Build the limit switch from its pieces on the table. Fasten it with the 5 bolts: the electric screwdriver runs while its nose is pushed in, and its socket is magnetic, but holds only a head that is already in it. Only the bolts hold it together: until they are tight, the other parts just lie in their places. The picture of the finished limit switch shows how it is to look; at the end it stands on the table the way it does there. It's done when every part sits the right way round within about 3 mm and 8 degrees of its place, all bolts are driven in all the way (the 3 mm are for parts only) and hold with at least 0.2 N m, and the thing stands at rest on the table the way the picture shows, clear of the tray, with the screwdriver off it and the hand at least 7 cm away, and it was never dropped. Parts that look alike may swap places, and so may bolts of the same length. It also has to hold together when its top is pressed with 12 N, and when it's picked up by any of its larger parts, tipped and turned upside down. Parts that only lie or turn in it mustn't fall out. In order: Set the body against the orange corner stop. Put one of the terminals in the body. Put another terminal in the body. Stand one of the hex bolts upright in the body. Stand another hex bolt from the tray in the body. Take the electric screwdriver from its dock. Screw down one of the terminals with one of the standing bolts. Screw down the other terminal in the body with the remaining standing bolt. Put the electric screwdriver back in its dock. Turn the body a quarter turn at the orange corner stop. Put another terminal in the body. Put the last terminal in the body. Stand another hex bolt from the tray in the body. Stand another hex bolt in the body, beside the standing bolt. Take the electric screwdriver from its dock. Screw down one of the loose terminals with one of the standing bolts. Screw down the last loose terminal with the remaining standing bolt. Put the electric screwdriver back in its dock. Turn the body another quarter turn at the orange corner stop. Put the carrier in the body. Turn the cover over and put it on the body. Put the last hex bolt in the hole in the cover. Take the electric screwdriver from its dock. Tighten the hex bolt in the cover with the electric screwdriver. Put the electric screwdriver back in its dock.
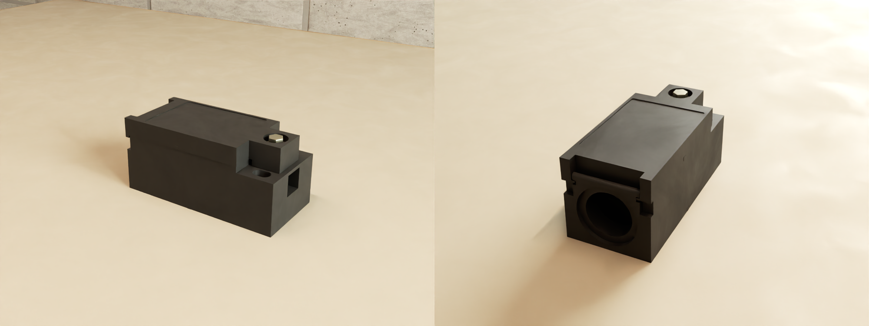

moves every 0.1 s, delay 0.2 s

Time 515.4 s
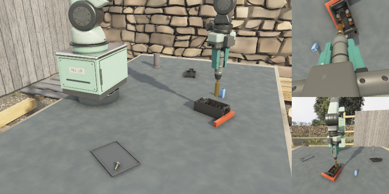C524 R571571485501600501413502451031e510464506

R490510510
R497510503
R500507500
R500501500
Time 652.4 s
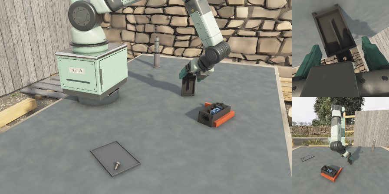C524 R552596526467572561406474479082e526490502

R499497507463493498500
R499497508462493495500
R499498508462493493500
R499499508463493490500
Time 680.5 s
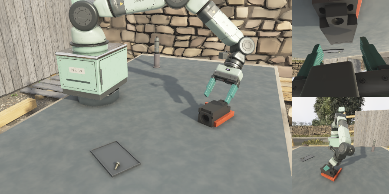C524 R567597467451574454575508434076e532505508

R474492480511477514461
R473493479511476514500
R473494479511476514500e490479491
R474496480510476515500
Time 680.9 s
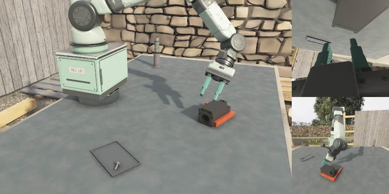C524 R556593458454573450588532466034e527493503

R474497479510477515500
R474498480510477515500
R474498479510477515500
R475499479509477516500
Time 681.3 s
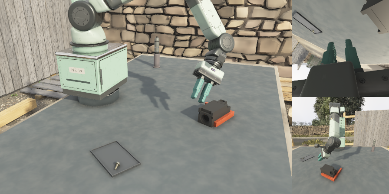C524 R545591449457572445584554504022e523485499

R474500479509478516500
R473500479509477517500
R473501479509477517500
R474502480509478517500
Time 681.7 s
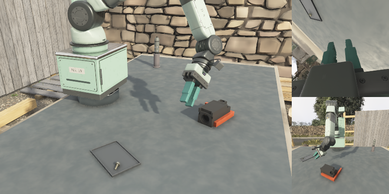C524 R534591440460570441562568539022e519480493

R473502479508478517500
R475503480508478517500
R475504480508478518500
R474504479508478518500
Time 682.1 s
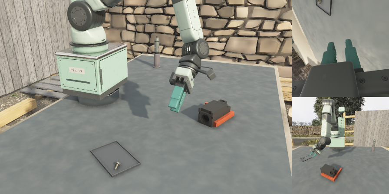C524 R522591431463568437525573564022e515477487

R473505480507479518500
R474506480507479518500
R474507479507479519500
R474507479507478519500
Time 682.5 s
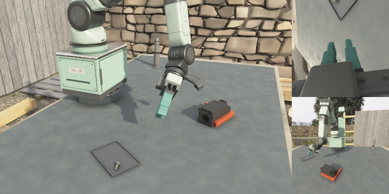C524 R511593423466566433483565574022e513477483

R474507480507479519500
R474508479506479520500
R475510480506480519500
R474512480506480519500
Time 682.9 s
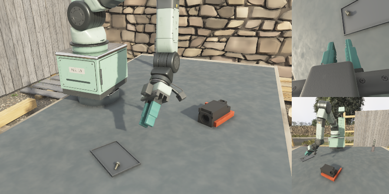C524 R499597414469564430443547568022e513480478

R474513480505480520500
R476515480505481519500
R480516482504485515500
R485516485503490511500e506525493
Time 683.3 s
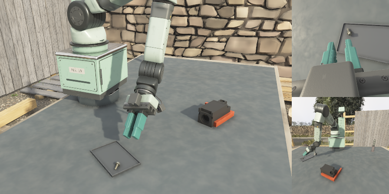C524 R488602405472562427415520549022e513487472

R491514488501494506500
R495512491
R497507495
R500503498500500500500
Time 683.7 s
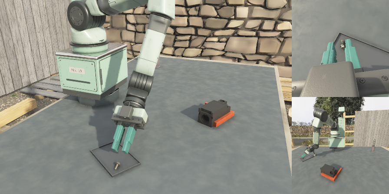C524 R482608399474561425406502535022e515497467

hold
hold
R500500500
hold
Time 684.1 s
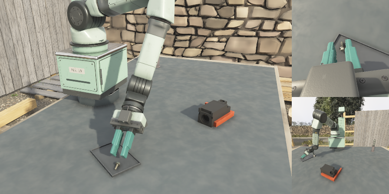C524 R481610397474561425406502534022e514499466

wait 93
R499501500500501501500
R499504498501502501500e507507506
R498507496502503501500
R497509495502503501500e508513506
R498509494502503501500
R499508496e506512504
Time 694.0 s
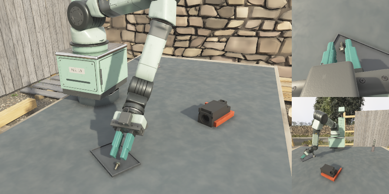C524 R480612396472561426407500536022e516502467

R499505497e505510504
R499503498e504507505
hold
hold
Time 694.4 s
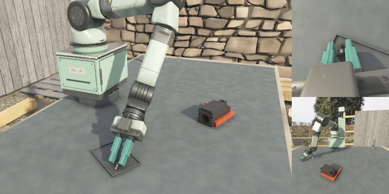C524 R479615394469562428408499539022e519507469

R499500500500500500478
hold
R500500500
hold
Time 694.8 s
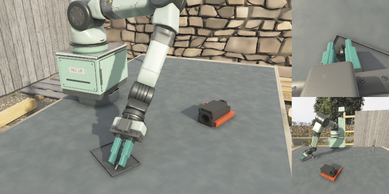C524 R479616394469562428408499539017e519508470

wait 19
R500496500
R500491500
R502486502499502497500
R507483506499506493500
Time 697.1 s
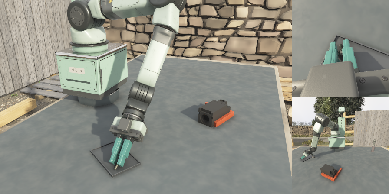C524 R479615394469562428408499539013e519507470

R513483513499510488500
R519485519498515484500
R523487523497518481500
R526490524497520479500
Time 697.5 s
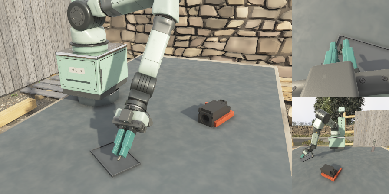C524 R482609396470564429410506544013e518498472

R526492524497521479500
R526492524497521480500
R526493525497521480500
R526494525497522481500
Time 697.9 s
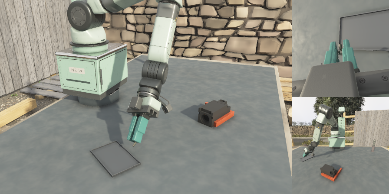C524 R493603407471570435435535567013e519489481

R527495525498523481500
R527495525498523481500
R526495525498523482500
R528494525498524483500
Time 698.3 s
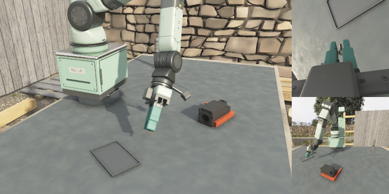C524 R505600418472576441473552581013e518482486

R528495525498524484500
R528495525498524484500
R529496526498525484500
R529496525498525484500
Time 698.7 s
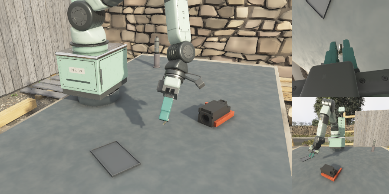C524 R517598428473581448517557581013e515476488

R529497526498526485500
R529498525499526486500
R529498524499526486500
R530497525498527486500
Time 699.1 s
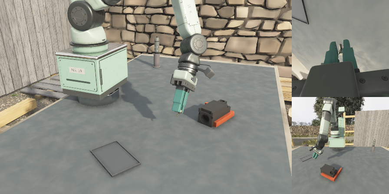C524 R528596438474585455553552567013e515474491

R530497524498527488500
R530498524499526489500
R531498525499527488500
R530497524499527489500
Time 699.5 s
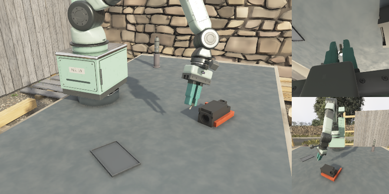C524 R542595450475590463587537533013e516475495

R531497524500528490500
R530498523500528490500
R530499523499528491500e509511513
R531499523499529491500
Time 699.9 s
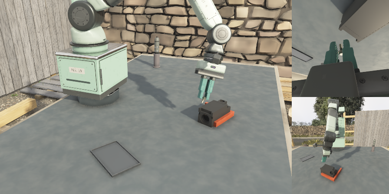C524 R555594460477593472597522494013e519478498

R530501523500528492500
R530502522500528493500
R527505520500526494500
R522509516501521495500
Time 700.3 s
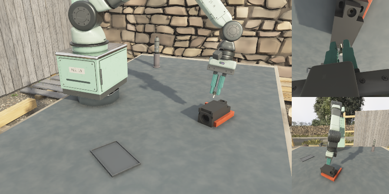C524 R568593470480596480588509453013e523483503

R514512510501514497500
R506514504
R502511501
R500505500
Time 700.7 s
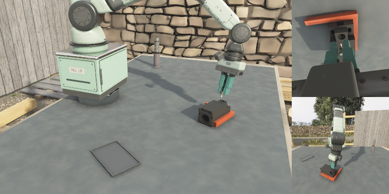C524 R578597477481597487570504428013e527491505

hold
hold
hold
hold
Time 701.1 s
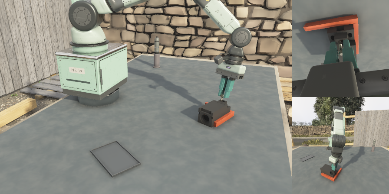C524 R578600478481597488569504428013e528493505

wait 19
R501500500499500499500
R501500500499501497500
R501500500498501495500
R501500500497501495500
R502500500498501495500
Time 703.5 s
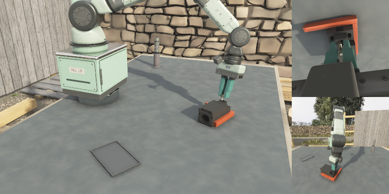C524 R578600477484598486568501427013e528492506

R501502500499501497500
R500505500
R500505500
R500504500
